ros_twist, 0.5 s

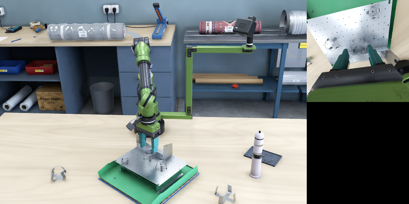R 375 54 136, 0 -1 -100, -58 -82 0, 57. Camera 1553 246 907, -90 -13 -42, -12 99 -4

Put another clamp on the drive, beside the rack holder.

twist: {linear: {x: 0.066, y: -0.126, z: 0.046}, angular: {x: 0.00, y: -0.01, z: -0.53}}
gripper: {position: 0.073}
